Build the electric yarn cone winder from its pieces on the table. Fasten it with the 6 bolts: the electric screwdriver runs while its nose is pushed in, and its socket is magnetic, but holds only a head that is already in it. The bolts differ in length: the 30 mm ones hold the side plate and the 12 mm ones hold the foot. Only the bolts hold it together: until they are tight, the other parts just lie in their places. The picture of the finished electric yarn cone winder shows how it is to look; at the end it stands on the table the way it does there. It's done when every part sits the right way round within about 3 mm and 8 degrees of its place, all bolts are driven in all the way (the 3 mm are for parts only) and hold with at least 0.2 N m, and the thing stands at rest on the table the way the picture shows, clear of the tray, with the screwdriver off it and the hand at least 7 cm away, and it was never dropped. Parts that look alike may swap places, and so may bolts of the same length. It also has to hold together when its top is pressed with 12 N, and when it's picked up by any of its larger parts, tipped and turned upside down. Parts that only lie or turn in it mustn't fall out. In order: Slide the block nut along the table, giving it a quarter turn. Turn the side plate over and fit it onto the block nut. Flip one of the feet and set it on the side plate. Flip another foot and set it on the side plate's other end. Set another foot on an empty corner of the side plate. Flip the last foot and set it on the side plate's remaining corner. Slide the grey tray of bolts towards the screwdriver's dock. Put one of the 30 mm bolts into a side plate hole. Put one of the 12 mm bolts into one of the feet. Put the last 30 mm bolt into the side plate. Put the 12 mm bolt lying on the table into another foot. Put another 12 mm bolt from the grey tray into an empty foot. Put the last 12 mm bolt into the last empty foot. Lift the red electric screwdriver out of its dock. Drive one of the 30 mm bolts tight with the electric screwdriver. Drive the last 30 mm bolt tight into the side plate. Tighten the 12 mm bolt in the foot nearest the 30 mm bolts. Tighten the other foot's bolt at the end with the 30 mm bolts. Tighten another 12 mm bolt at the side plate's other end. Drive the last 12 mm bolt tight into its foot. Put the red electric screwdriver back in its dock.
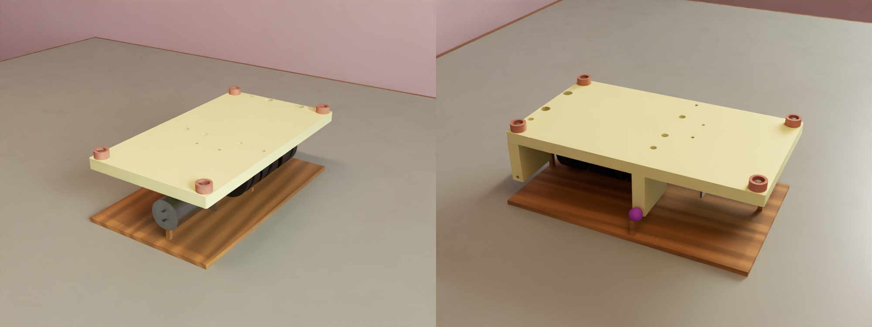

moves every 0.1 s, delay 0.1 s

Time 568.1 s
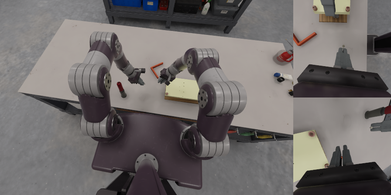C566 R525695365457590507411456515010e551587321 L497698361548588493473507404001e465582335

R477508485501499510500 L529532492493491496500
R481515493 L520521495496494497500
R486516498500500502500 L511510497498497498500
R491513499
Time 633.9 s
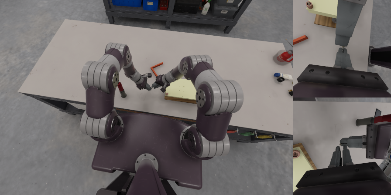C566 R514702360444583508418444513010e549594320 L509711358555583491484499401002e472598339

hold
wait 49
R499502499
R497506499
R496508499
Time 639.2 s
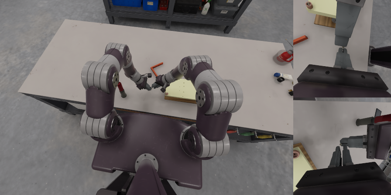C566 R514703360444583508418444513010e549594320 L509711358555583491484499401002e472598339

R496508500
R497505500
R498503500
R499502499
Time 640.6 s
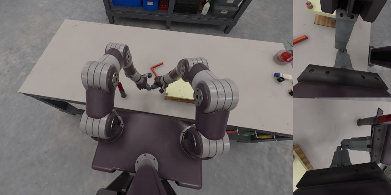C566 R512707360444583508418444513005e548598321 L509711358555583491484499401002e472598339

hold
hold
hold
hold
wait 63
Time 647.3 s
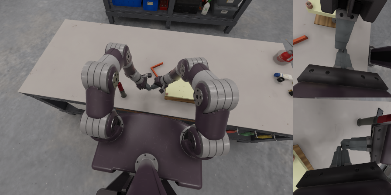C566 R512707360444583508418444513005e548598321 L509711358555583491484499401002e472598339

hold
hold
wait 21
L500499499500500500514
L500499499500500500508
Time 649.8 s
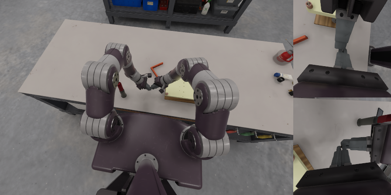C566 R512707360444583508418444513005e548598321 L509711358555583491484499401004e472598339

hold
hold
R501497499 L499498500
R505492498 L494492500501501501500
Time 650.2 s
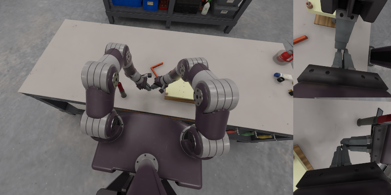C566 R512707360444583508418444513005e548598321 L508711358555583490484499401008e472598339

R510487497500500499500 L486484501503502502500
R519484493499500494500 L476471503504503504500
R527485490498500488500 L467461504505505505500
R534491487496500480500 L463452506505506506500
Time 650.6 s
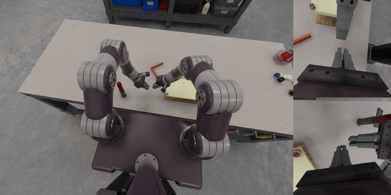C566 R517702359447584508417446513005e550593319 L503704359552585492482502402008e469591338

R538497486495500474500 L462447507505506506500
R540499487495500472500 L462447508505506506500
R537500488496500473500 L462450507504506507500
R529505490497500479500 L461457507504506507500
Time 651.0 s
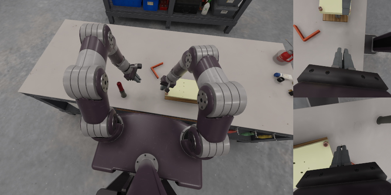C566 R532700354477597502404477516005e549582321 L487683363545589496473509404008e460571332

R519511493498499485500 L461464507504507507500
R510514496 L461474507504507507500
R504513499500500497500 L462483507504506507500
R501508499 L462491506504506507500
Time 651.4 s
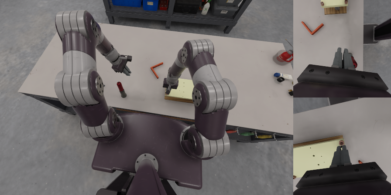C566 R542704351500600499401500516005e545582325 L471668366536593499464513408008e454559325

L462496507504507508500
L462500507503507508500
R500499499 L462502507503506507500
L462503506504506507500
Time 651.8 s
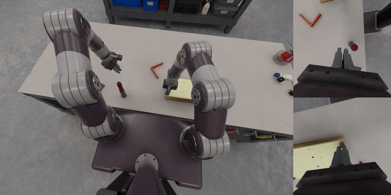C566 R542706351500600499401500516005e545584326 L455666369527596501454514412008e449558324

L462504506504506508500
L462505507504507508500
L462508507503507508500
L462513507503506508500
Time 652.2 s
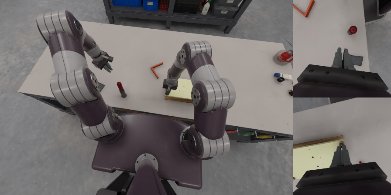C566 R542706351500600499401500516005e545584326 L439668372518598504445514418008e443560325

L461520507503506508500
L461529507503507508500
L462537507503507508500
L463546507503506508500
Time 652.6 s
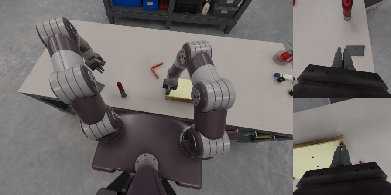C566 R542706351500600499401500516005e545584326 L422677376509599506436511424008e436568329

L463554507503506508500
L462558506503506508500
L462559506503507508500
L463555507503507508500
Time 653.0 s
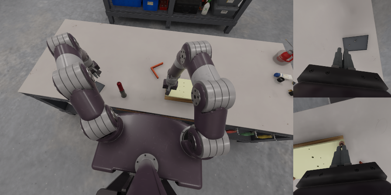C566 R542706351500600499401500516005e545584326 L407698379500600509428506431008e427587334

L467550507503506508500
L475544504503504507500
L486537501502502505500
L494526500
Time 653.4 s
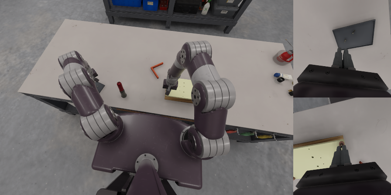C566 R542706351500600499401500516005e546584326 L393720381492599512422501437008e421610336

L498516499
L499508499
L500502499
hold
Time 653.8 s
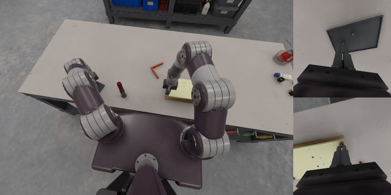C566 R542706351500600499401500516005e546584326 L391729382490599512422500438008e421619336

hold
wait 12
L501500499
L501502499
L501503498
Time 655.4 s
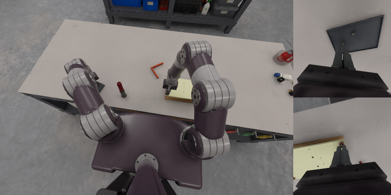C566 R542706351500600499401501516005e545584326 L391729382490599513422500437008e421619336

L501504498
L501504498500501500500
L501504499
L501504499
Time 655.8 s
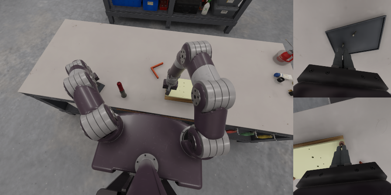C566 R542706351500600499401501516005e546584326 L391731381490599513422500438008e421621336

L501505499
L501504499
L501502499
L501501499
